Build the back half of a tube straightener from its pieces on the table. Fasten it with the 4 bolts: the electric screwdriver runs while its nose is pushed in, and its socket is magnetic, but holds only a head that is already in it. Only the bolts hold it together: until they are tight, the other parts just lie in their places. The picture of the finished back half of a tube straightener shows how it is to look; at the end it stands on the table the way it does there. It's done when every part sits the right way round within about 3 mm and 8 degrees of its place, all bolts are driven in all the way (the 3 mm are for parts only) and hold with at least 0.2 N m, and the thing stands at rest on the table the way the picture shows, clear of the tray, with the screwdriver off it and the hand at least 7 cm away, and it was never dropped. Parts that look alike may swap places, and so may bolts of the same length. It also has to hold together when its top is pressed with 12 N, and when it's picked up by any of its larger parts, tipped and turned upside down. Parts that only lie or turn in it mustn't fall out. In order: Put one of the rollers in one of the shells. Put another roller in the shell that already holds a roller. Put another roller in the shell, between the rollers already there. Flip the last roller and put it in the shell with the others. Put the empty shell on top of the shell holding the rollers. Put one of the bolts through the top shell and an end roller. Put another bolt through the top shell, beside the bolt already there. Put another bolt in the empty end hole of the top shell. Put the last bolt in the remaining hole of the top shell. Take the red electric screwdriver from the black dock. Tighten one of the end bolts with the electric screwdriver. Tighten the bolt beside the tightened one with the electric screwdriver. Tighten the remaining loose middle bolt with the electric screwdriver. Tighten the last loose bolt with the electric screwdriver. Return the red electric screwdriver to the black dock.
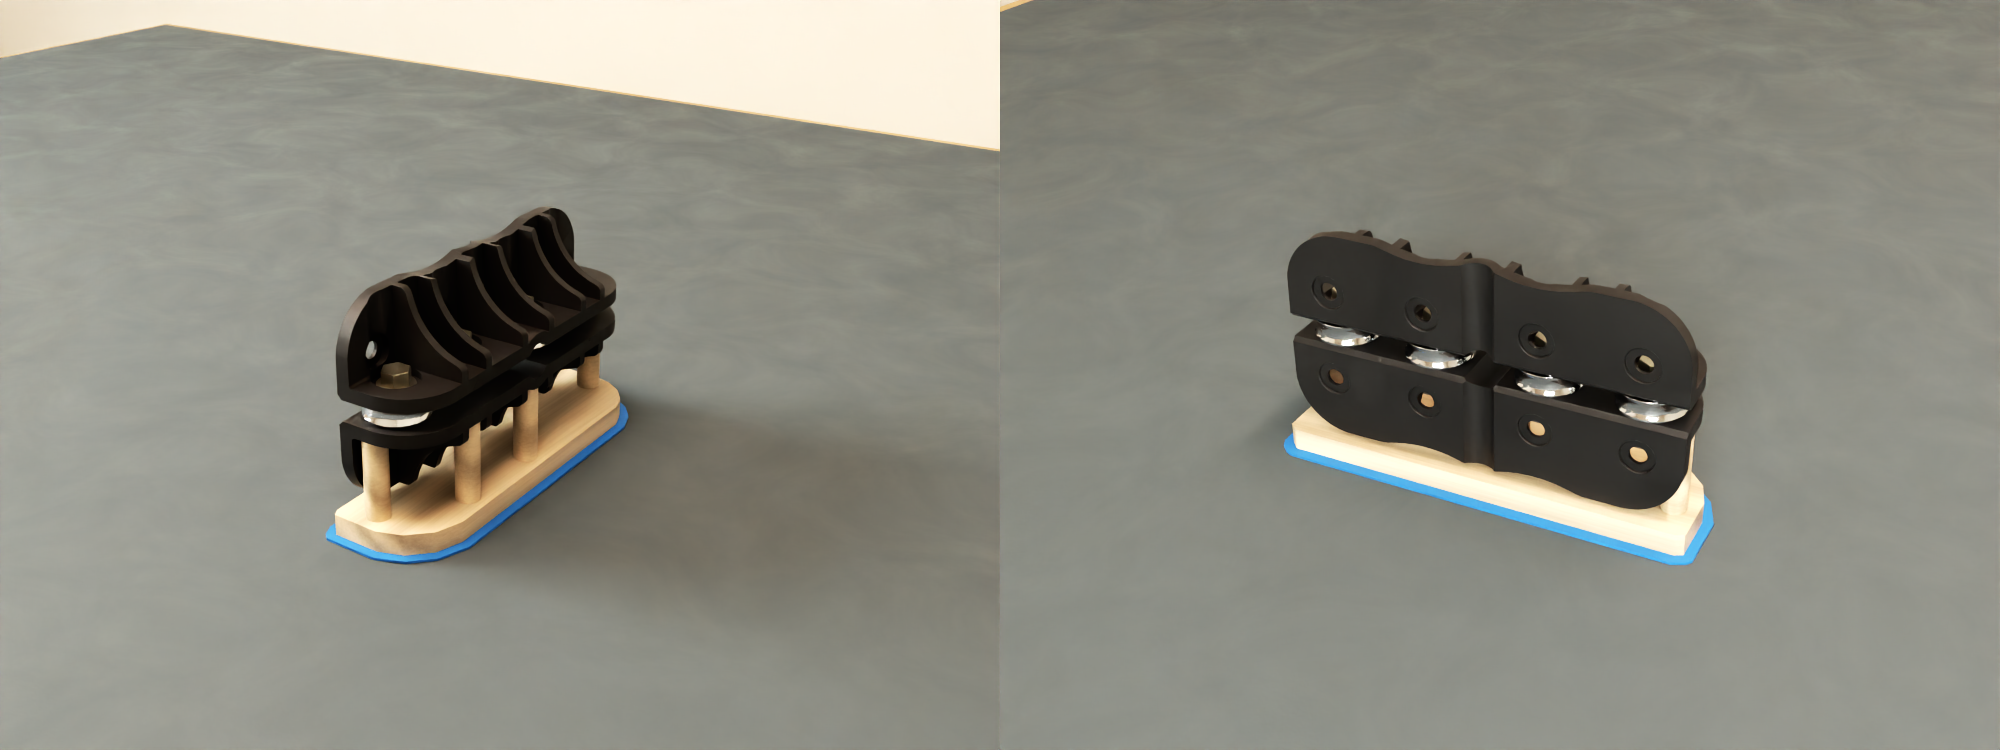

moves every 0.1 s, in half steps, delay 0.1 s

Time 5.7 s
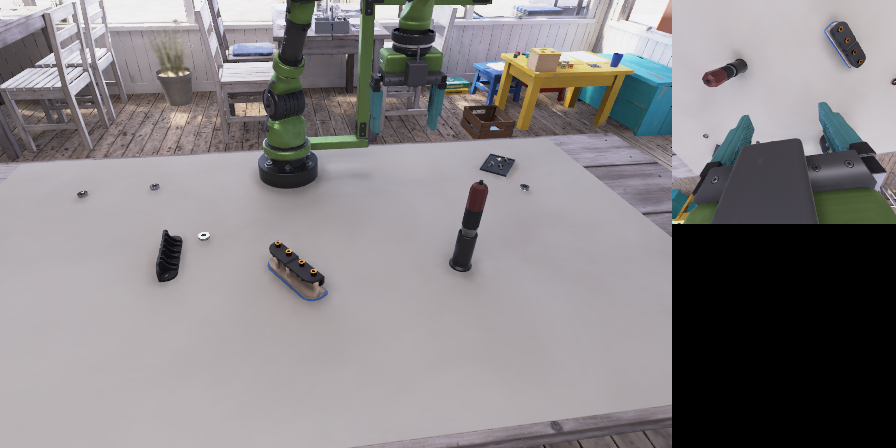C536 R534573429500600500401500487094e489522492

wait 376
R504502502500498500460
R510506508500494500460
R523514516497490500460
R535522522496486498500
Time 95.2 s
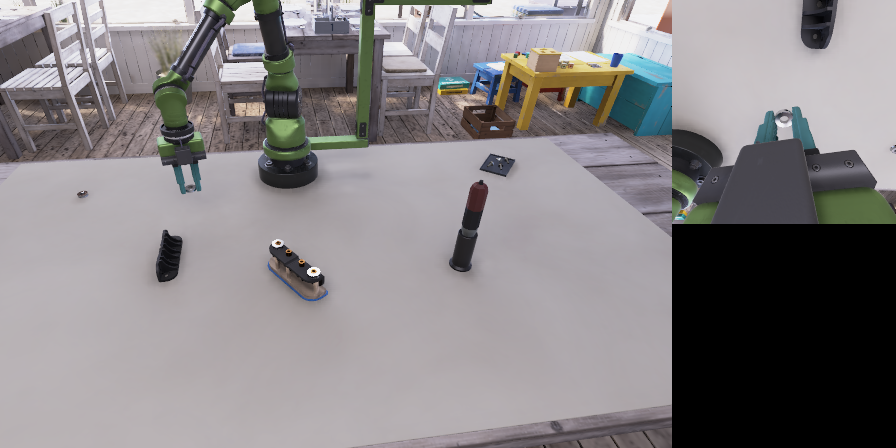C536 R420629464499600500408499461025e465518500

R581498427499488498500
R582500428499488498500
R583500430499488498500
R581498431500488500500
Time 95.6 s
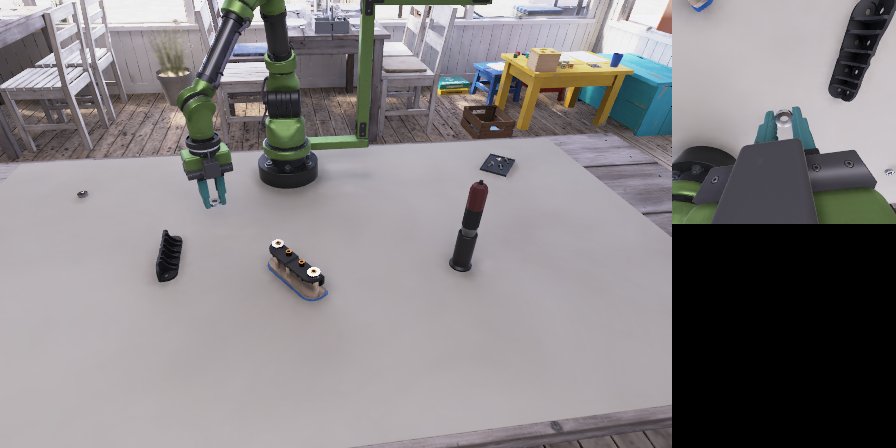C536 R440628447500600499412500452025e471519496

R582498428500488500500
R583500427499488498500
R583502427499488498500
R583502430500488500500
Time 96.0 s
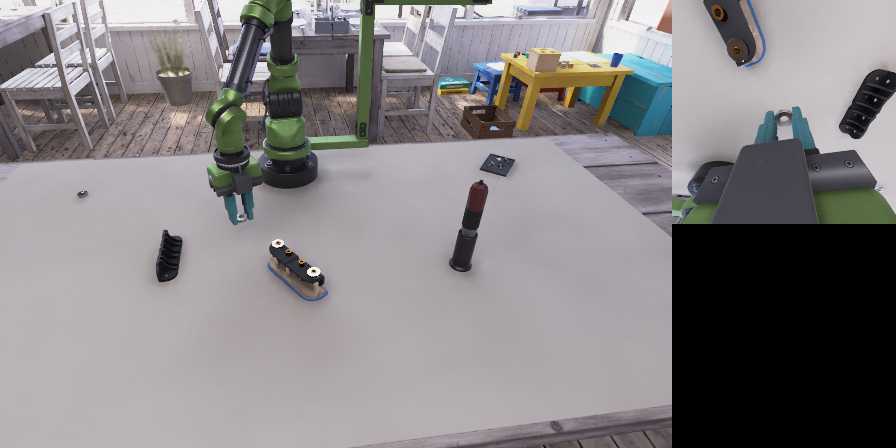C536 R458628431500600500417500444025e477522488

R581500431500488500500
R578498433499488498500e538524464
R576496435499490498500
R569500442500490500500
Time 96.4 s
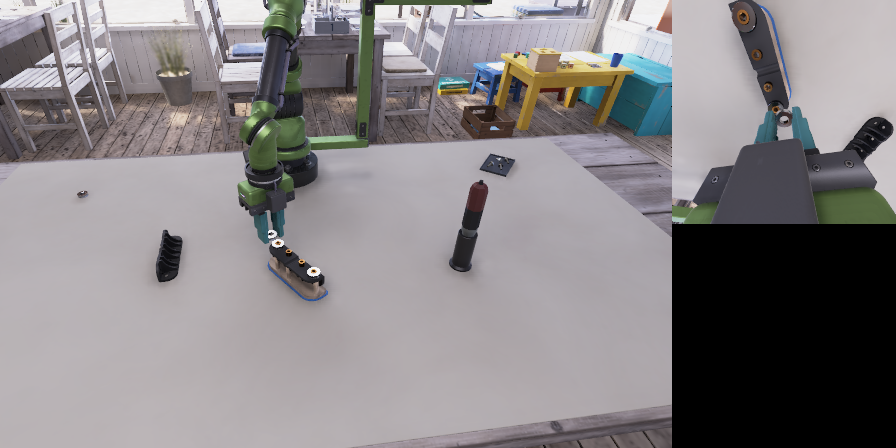C536 R473628419500600500422500438025e482526482

R561506450500492500500
R544512465497494500500
R526516477
R512514489499498498500
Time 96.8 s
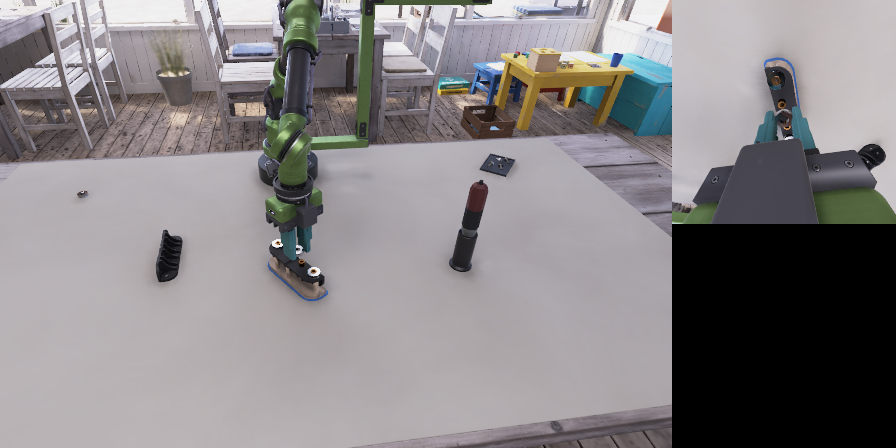C536 R486630408500600500426500433025e489532474

hold
hold
hold
hold
hold
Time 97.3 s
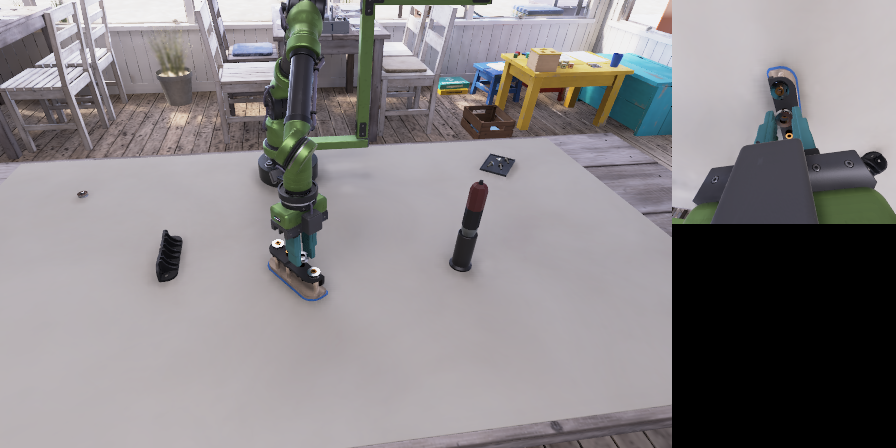C536 R487631407501600500426500433025e489533473

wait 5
R498504501
R497508502
R497510502
R500508500
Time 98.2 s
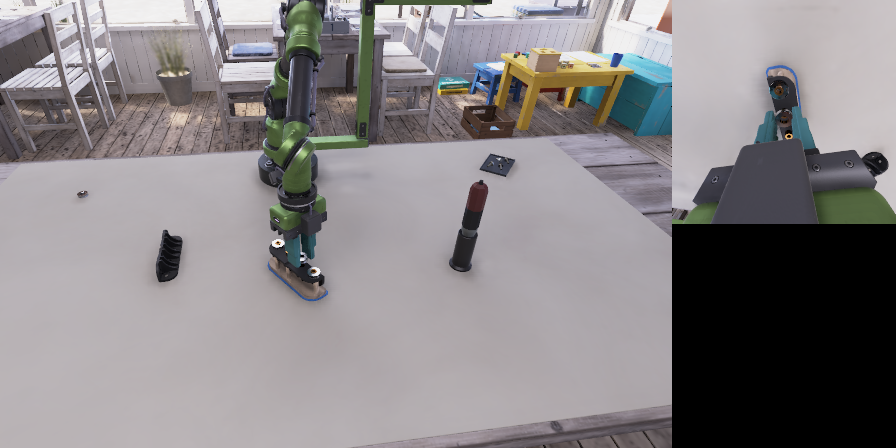C536 R487632407501600500426500433025e489533473

hold
R500504500
R500506500
R501506502
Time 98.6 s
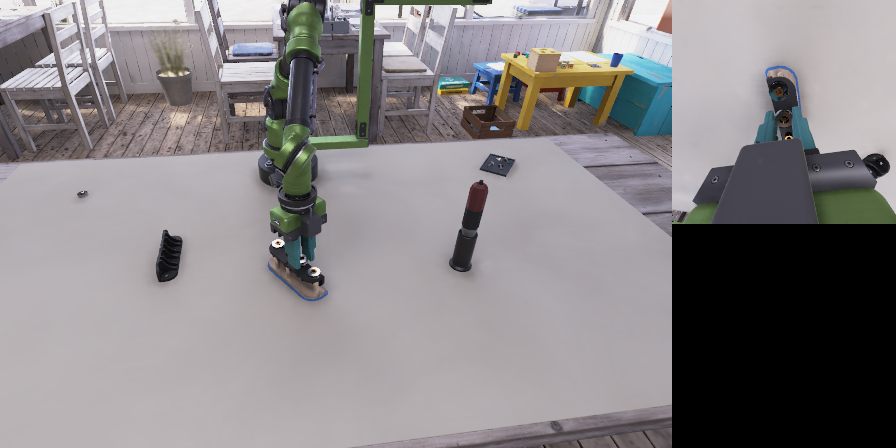C536 R487633407501600500426500433025e489533473

R501506502
R501510502
R500512500
R500510500
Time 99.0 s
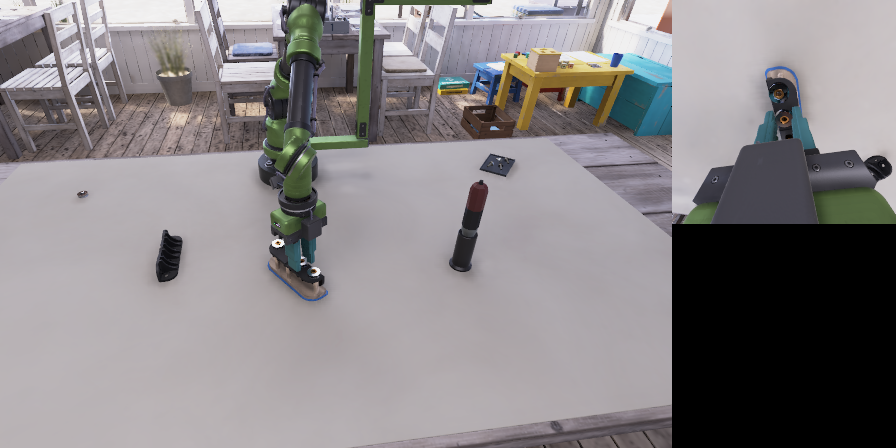C536 R487635407501600499426500433025e489534472

hold
R500500500
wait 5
R500500500500500500515
R500500500500500500510
hold
hold
hold
hold
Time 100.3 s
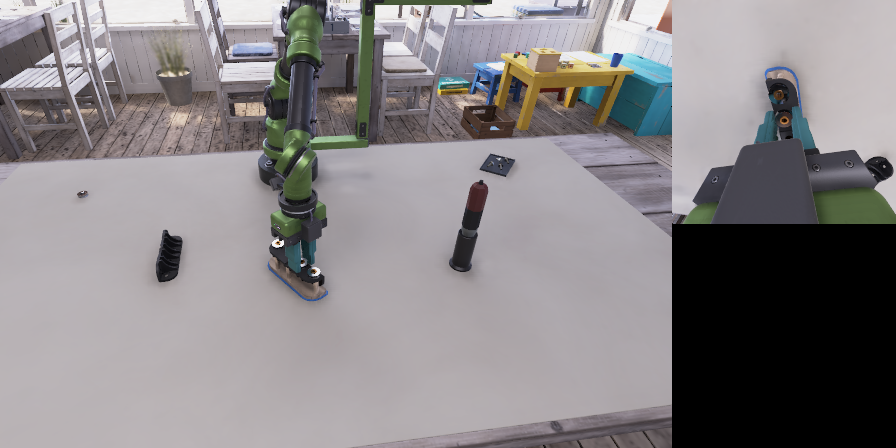C536 R487635407501600500426500433025e489534472

hold
hold
hold
hold
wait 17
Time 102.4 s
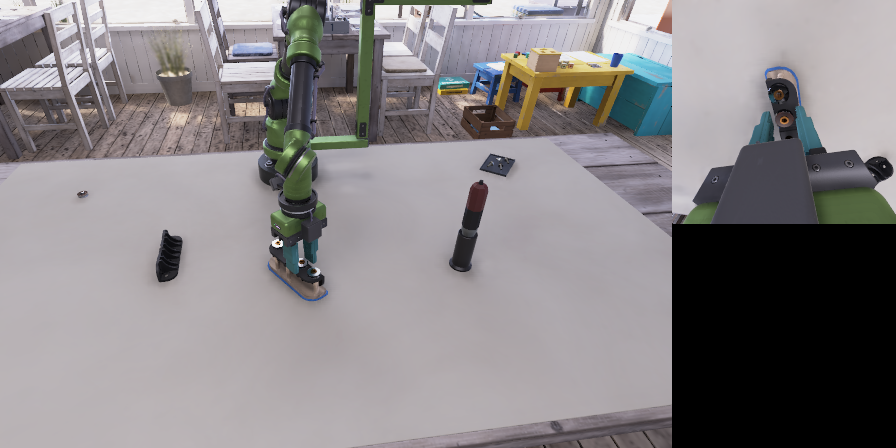C536 R487635407501600500426500433035e489534472

hold
hold
hold
hold
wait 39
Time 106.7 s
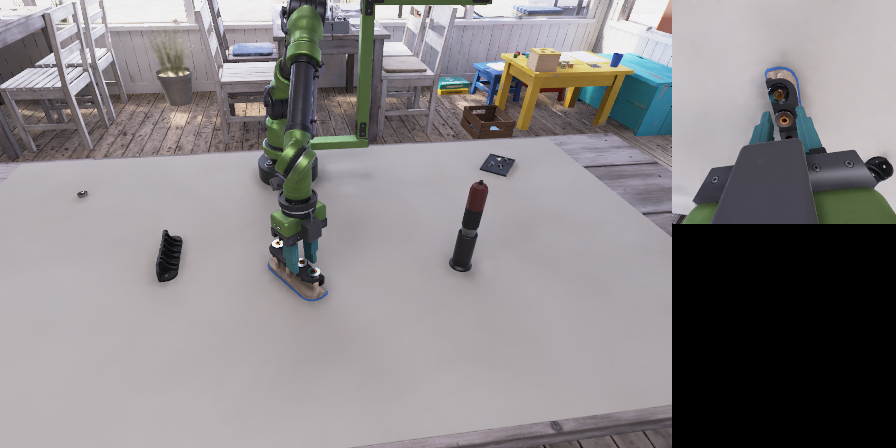C536 R487635407501600500426500433035e489534472

hold
hold
hold
hold
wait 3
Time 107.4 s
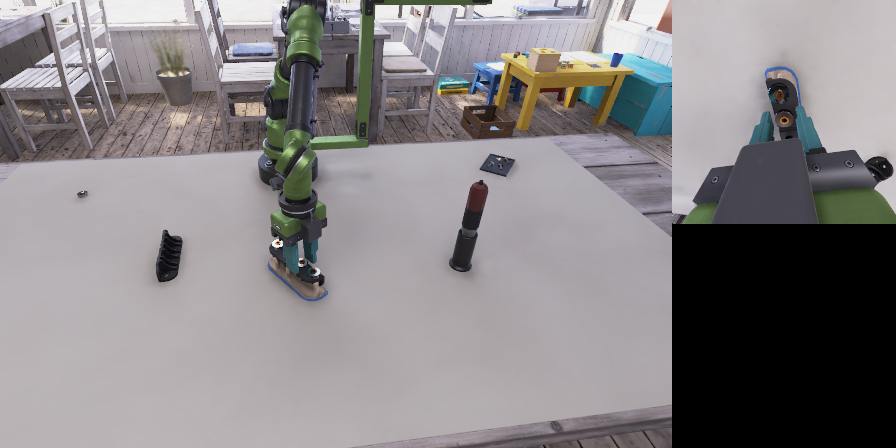C536 R487635407501600500426500433035e489534472

hold
hold
hold
hold
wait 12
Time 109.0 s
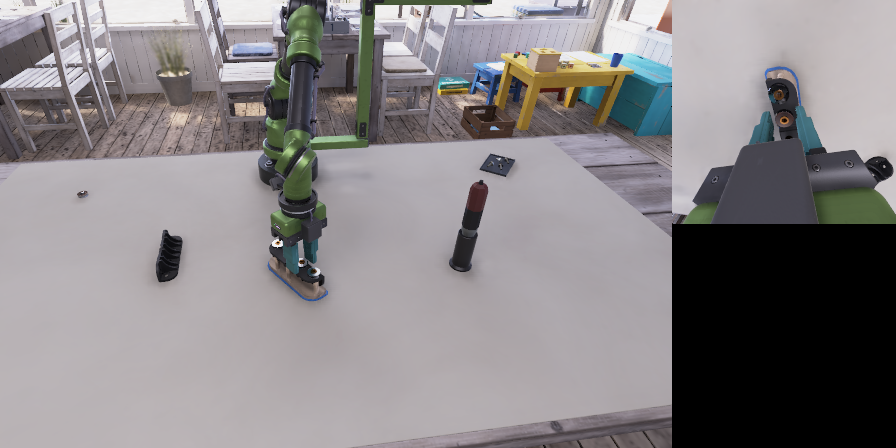C536 R487635407501600500426500433035e489534472

hold
R500498500
R498488501
R493478505501500502500
R475476513503500505500
R454478525506500505500
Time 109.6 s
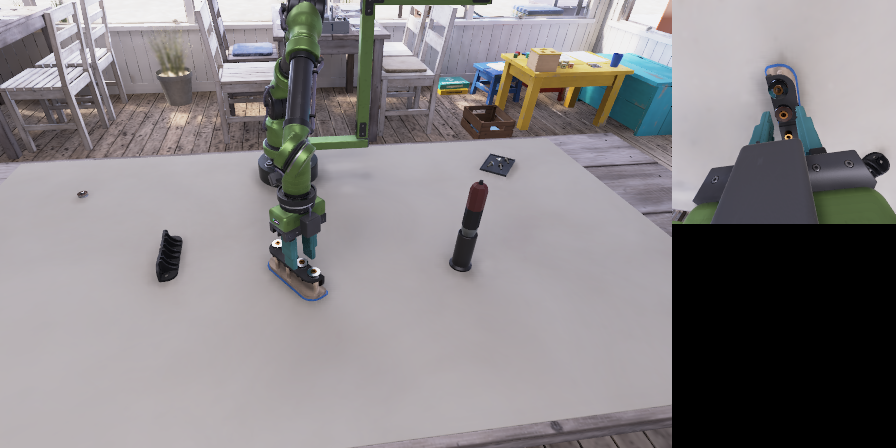C536 R486632408500600500426500433035e489533473

R432480535509500509500
R419484544512500511510
R411486550514500512500
R405486552514500512500
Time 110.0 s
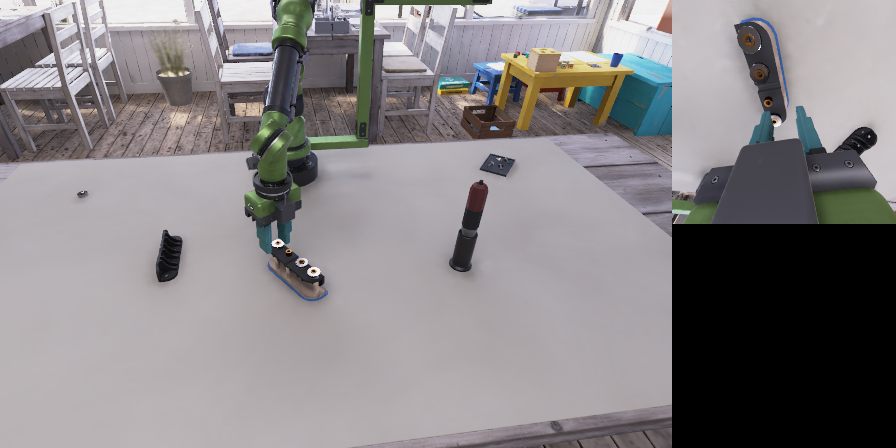C536 R471628416493600507426500433035e485530476

R406486554514500512500
R407488552514500512500
R406490551515500511500
R405492549515500511500
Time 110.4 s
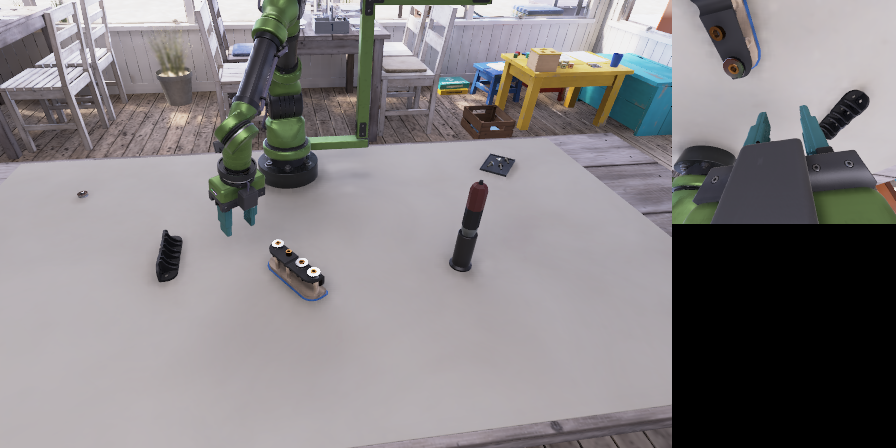C536 R451626427484597517426500433045e480527479

R405494549515500514500
R406496551515498514500
R405496552514500512500e489504491
R405494552514500512500
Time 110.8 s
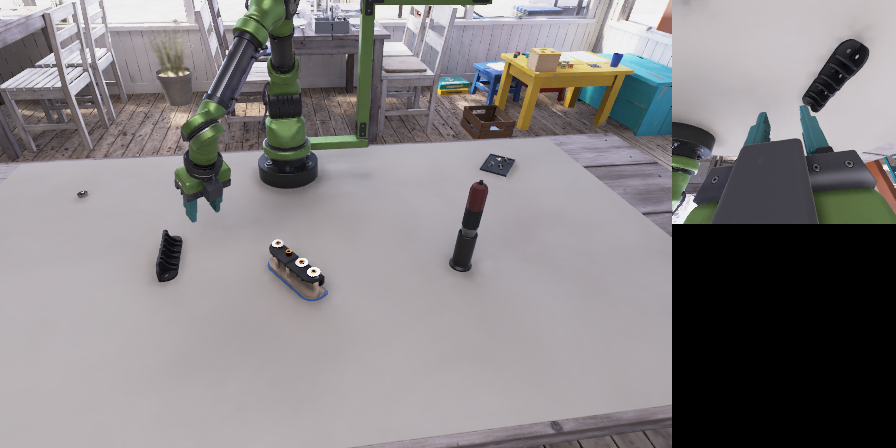C536 R430625438476593527426500432045e476527479

R405494552515500514500
R403496550515500514500
R403498550512498514500
R406500551512498514500
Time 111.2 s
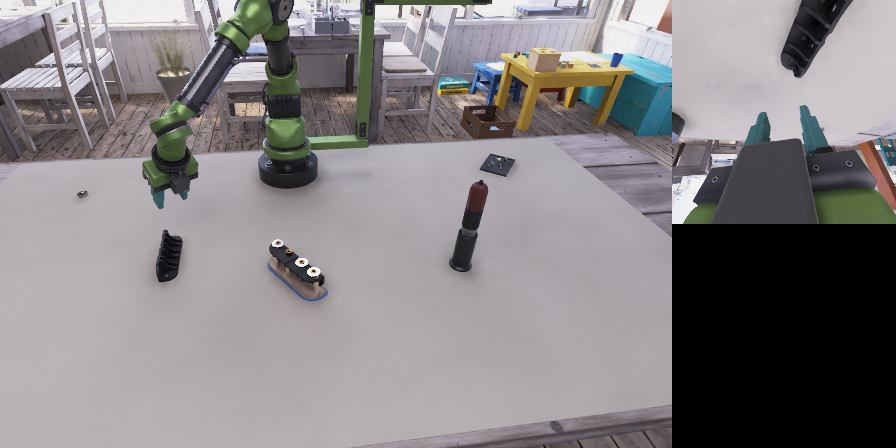C536 R407624450466587537427500432045e471529475

R407502552514500512500
R406500551514500512500
R405500552514500512500
R405502552515500514500
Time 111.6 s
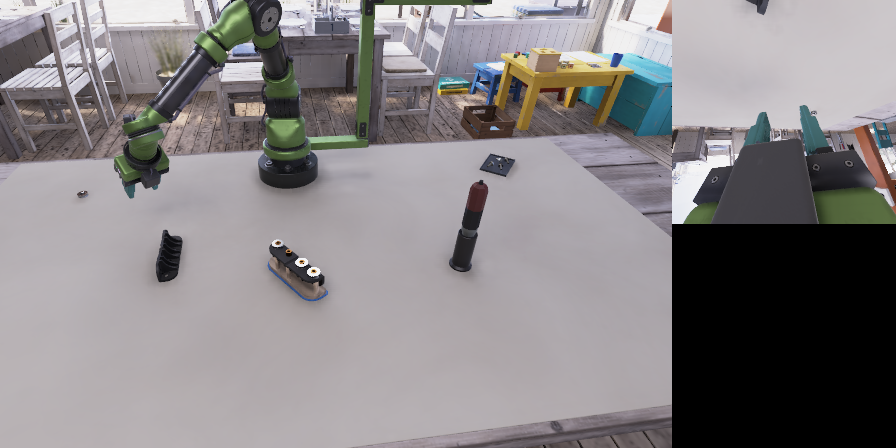C536 R387624461459579545427500432045e464533470

R406508551513500515500
R406512551512498514500
R408516550514498512500
R408520550514500512500
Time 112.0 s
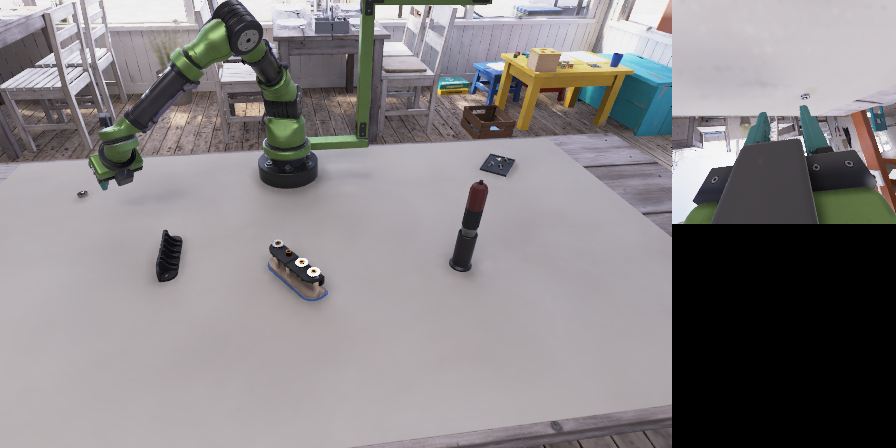C536 R367626472451570553427500432045e455541463

R409524549512500514500e450558467
R410526546512498514500
R416528544511498512500
R424528541511500512500
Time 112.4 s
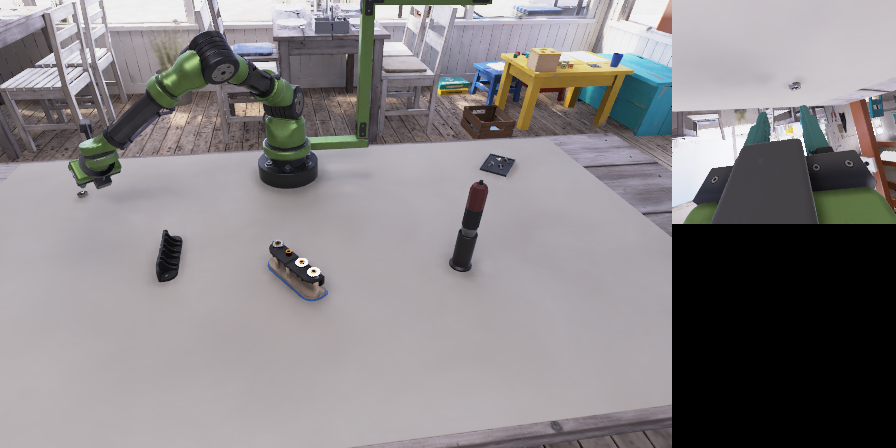C536 R348632483446560559427500432045e443554458

R435528533510500510500
R448528524506498508500
R469526515503498505500
R486522508
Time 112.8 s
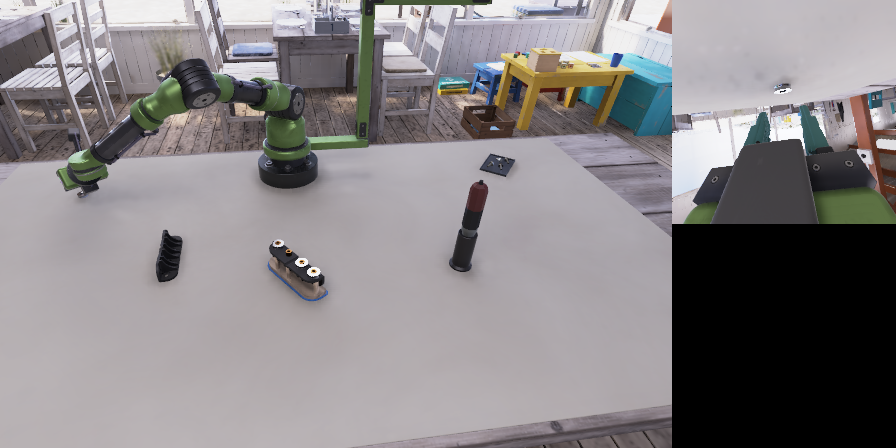C536 R337637489442554561427500432045e436562456

R496514501
hold
hold
hold
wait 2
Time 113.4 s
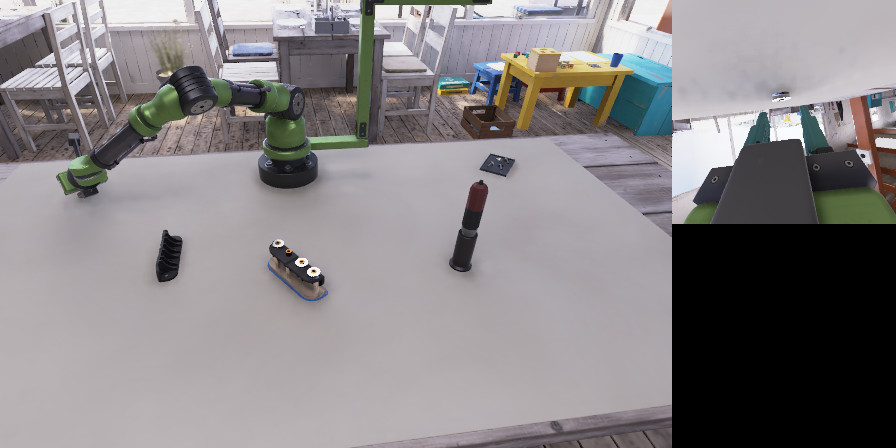C536 R336639489442553561427500431045e434566456

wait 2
R500502500500500500494
R500508500
R500516497
R500520497500500500504
R500518500
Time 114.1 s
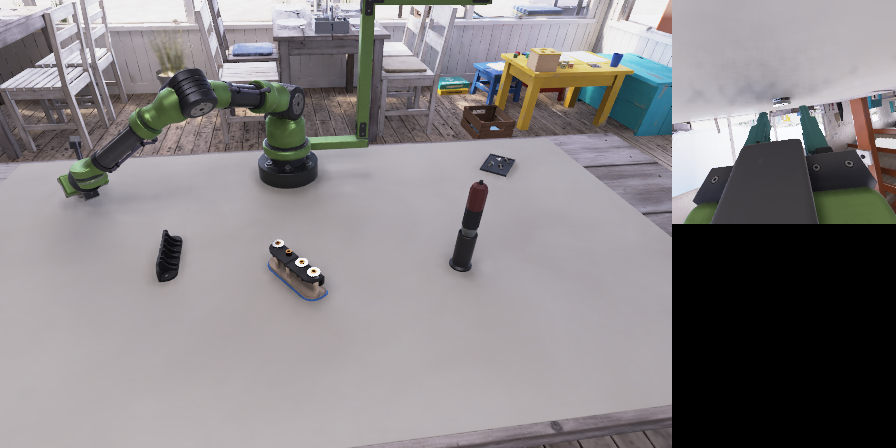C536 R336642488442553562427500431039e434568455

R498512501
R500508500
R500504500
hold
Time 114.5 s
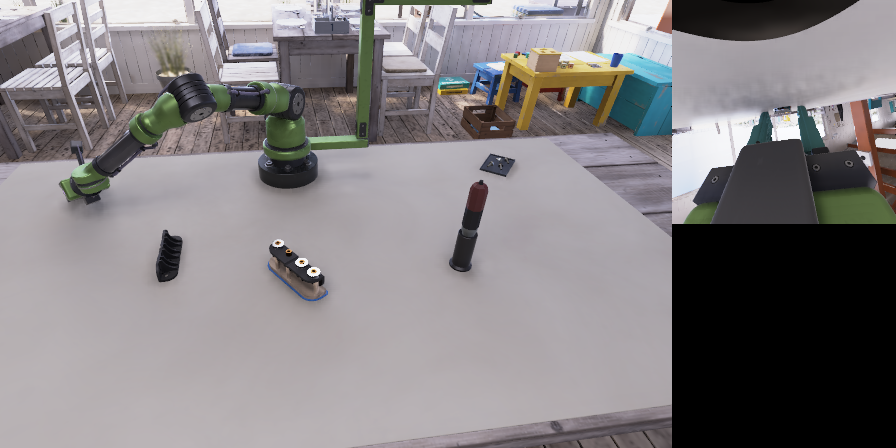C536 R336644489442553561427500431039e433569455

R500500500500500500462
hold
hold
hold
hold
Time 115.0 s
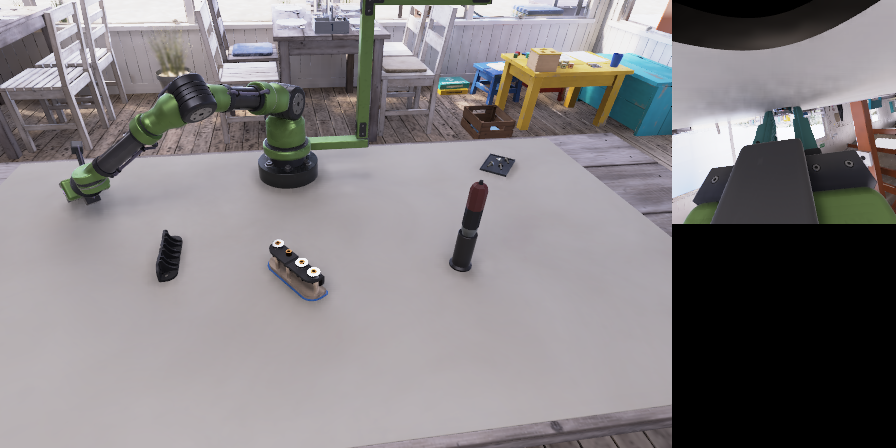C536 R336644489442553561427500431025e433569455

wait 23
R500494500
R502484499
R509478491495500496500
R522482480486500488500
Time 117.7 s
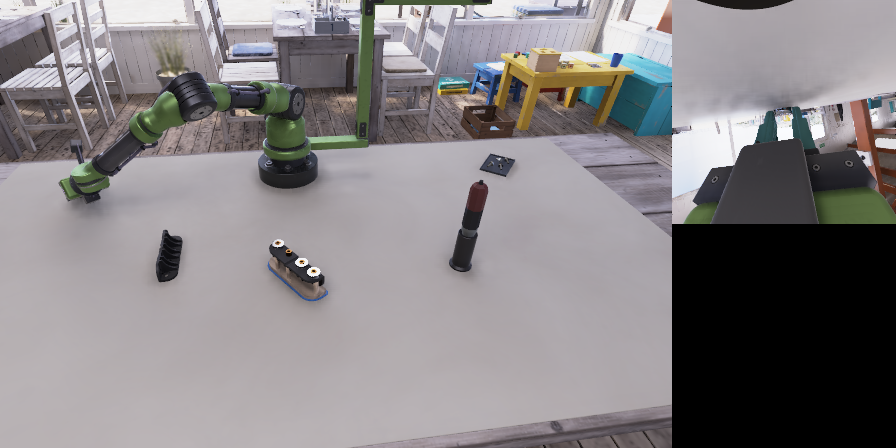C536 R336643488442553561427500431024e434568455

R536490465479498480500
R547500452474498474500
R553506443469498470500
R559506442467498467500
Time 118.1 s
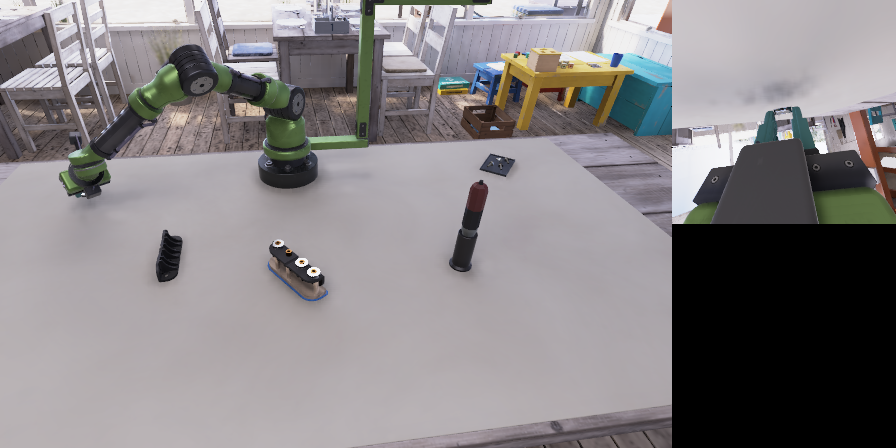C536 R345641480451571550428500431024e434552464

R563504439466498465500
R563506437466496465500
R564506434466496465500
R566506434466498465500
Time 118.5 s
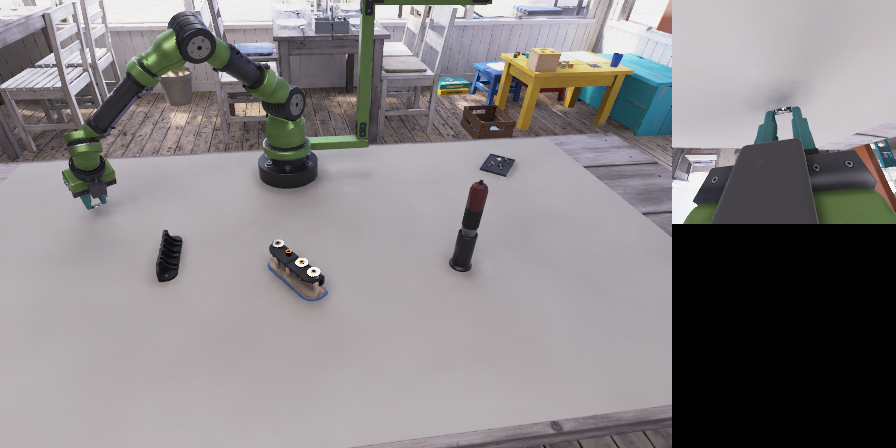C536 R356641469468589532429500429024e433544472

R568504433465498464500
R568502433465498464500e486486532
R566502434466498465500e491494518
R565502435466496465500e491500509
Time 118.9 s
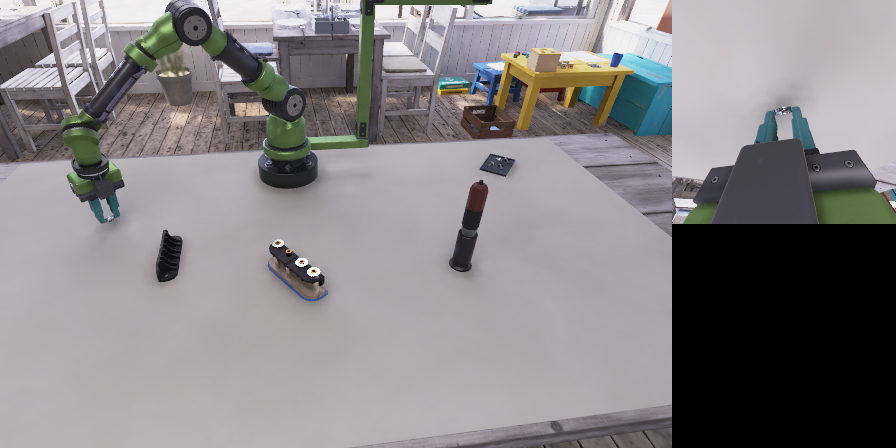C536 R372642453495600505431500428024e430539481

R561500438468496464500e490506502
R559498442469498466500e491510497
R553500446472498471500e493512493
R543502457478498476500
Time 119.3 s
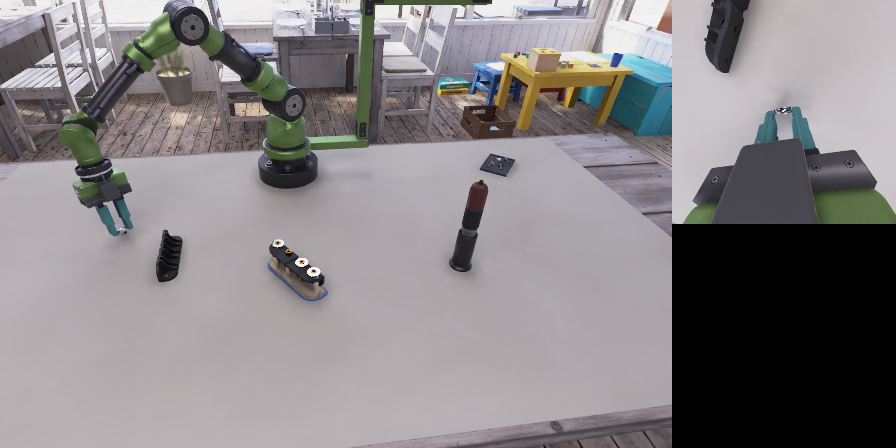C536 R384642441517597484432500426024e428540481

R532506468485498481500
R521510481489500488500e491512494
R510512490494500495500
R505512497498500497500e501508487
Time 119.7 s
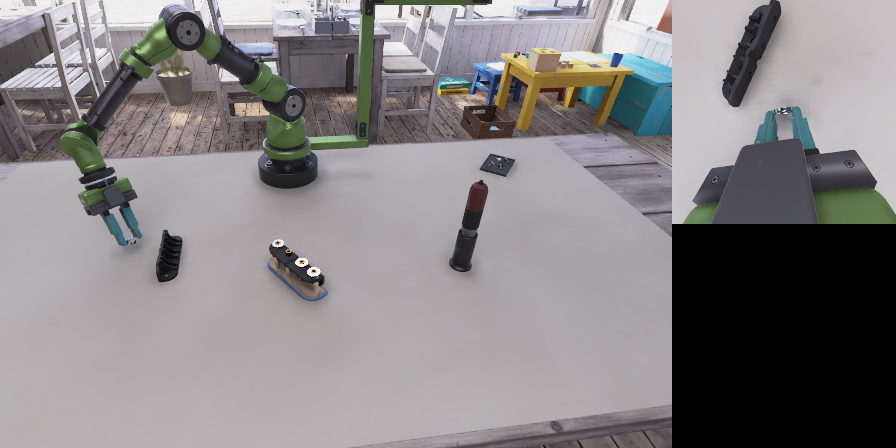C536 R391643434530591472433500425024e426542480

R500510500
R499508498
R499506498500500500515
R500502500500500500509
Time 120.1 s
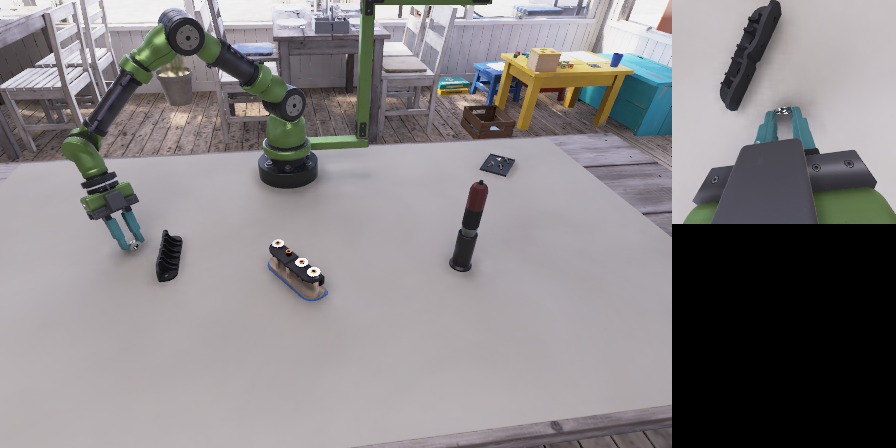C536 R391645433532590471433500425024e426544478

R500502500
hold
hold
hold
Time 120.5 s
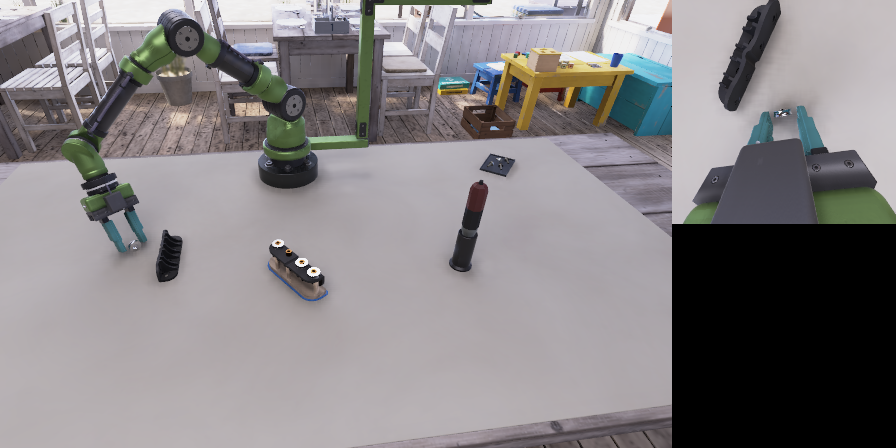C536 R391646433532590471433500425033e426544478

R500500500502500503500
R500500500505500507500
R502498499510500510500
R502496499513500515500
